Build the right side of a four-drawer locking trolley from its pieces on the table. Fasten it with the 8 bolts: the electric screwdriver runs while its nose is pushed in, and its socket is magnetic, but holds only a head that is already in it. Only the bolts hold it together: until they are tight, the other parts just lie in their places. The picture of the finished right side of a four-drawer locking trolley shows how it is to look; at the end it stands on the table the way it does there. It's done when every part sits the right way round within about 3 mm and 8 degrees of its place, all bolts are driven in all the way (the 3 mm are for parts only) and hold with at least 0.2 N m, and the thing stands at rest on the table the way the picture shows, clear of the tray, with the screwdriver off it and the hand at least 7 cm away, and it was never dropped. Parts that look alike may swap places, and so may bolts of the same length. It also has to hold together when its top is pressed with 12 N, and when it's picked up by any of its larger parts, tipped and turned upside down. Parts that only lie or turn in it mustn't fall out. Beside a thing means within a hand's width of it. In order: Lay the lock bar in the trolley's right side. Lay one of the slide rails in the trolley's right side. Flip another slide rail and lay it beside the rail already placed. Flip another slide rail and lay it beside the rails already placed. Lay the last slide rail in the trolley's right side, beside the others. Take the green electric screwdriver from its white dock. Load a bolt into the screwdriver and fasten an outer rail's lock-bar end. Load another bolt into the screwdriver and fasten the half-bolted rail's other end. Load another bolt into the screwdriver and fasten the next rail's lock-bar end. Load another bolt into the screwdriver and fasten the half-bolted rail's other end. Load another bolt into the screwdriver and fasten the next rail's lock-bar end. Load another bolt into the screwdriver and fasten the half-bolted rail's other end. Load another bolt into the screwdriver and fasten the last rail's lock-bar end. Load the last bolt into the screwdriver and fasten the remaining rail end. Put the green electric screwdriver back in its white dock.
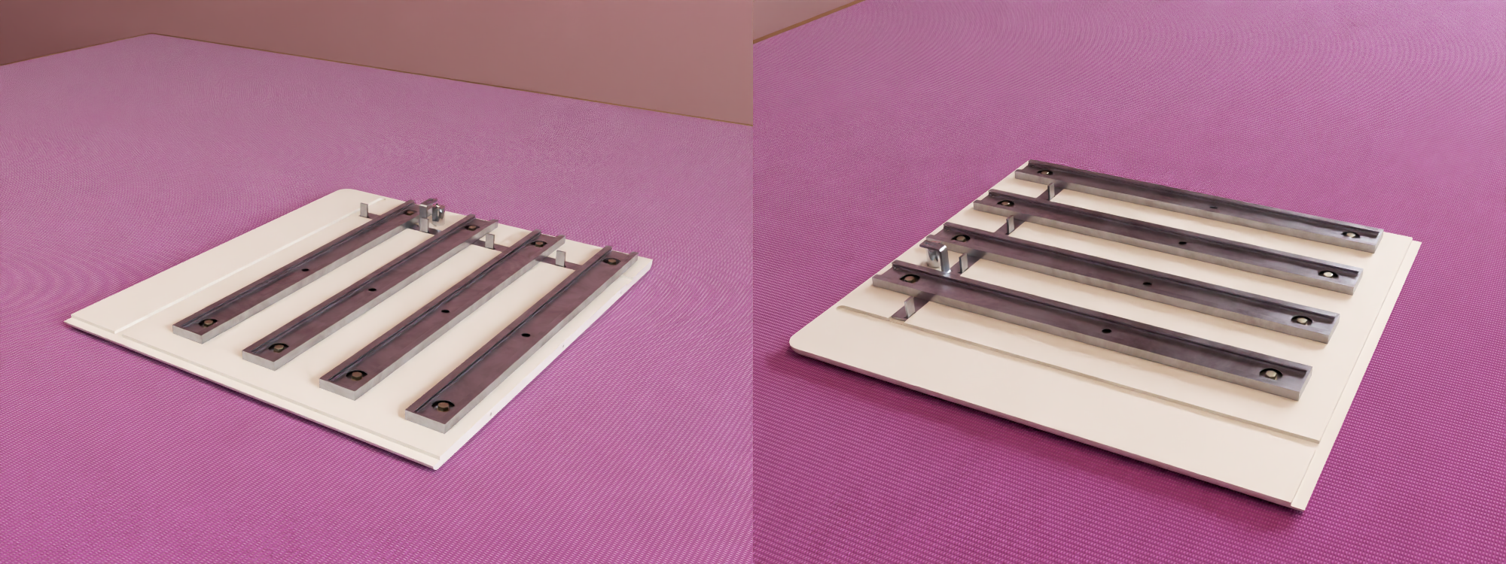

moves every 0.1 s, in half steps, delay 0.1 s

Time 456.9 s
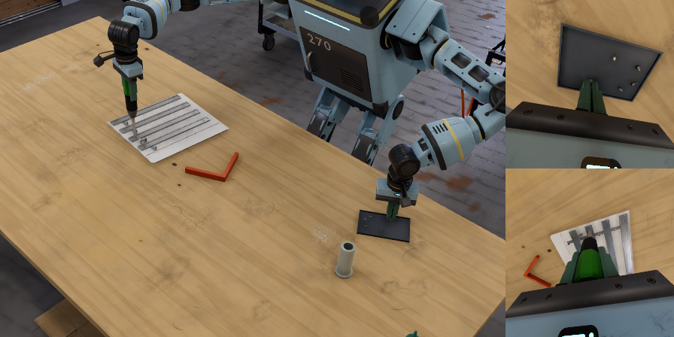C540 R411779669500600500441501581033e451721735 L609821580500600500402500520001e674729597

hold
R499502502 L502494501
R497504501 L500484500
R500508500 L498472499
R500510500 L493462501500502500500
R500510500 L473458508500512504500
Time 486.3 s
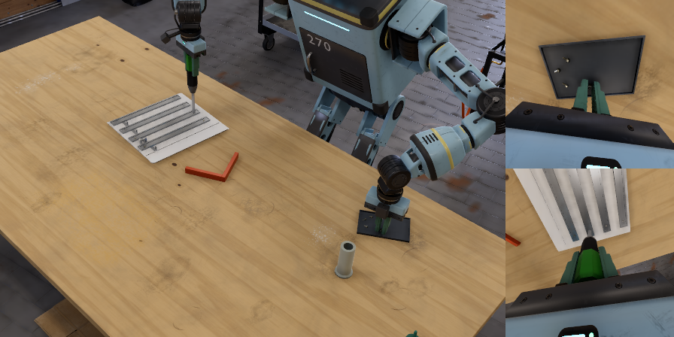C540 R456779707501600500441500581033e456719784 L600821568500600500586500450009e665732591

hold
hold
hold
hold
hold
hold
L500502500
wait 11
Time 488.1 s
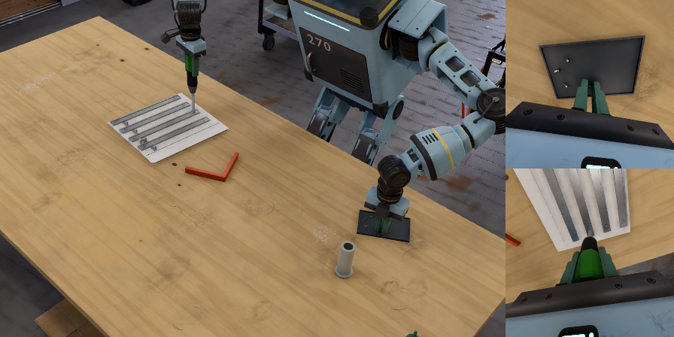C540 R456779707501600500441500581033e456719784 L600821568500600500586500450009e665732591

hold
L500502500500500500503
L500502500500500500503
L500502500500500500503
L500502500500500500495
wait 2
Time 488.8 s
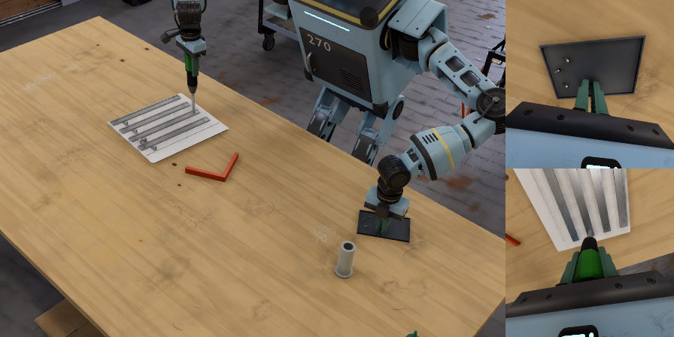C540 R456779707501600500441501581033e456719784 L600821568500600500586500450006e665732591

L501502503
R501502498 L502498508
R501506498 L505496512
R501508498 L504498509
R500510500 L502502505
R501508503 L499502502
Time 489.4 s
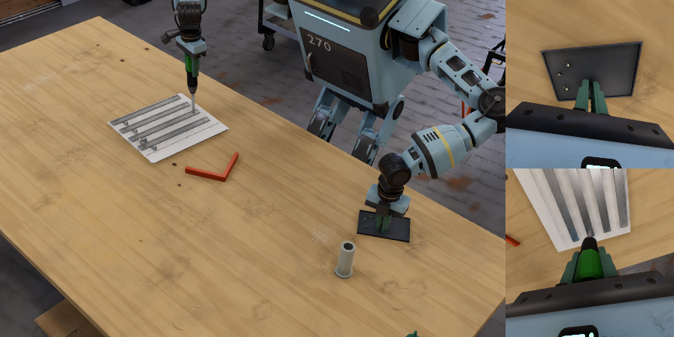C540 R456779707500600500441500581033e456720783 L601821570500600500586500450006e666731592

R501508503 L498500499500500500503
R501508503500500500500
R499508502
R499510502 L497498496
L495498493
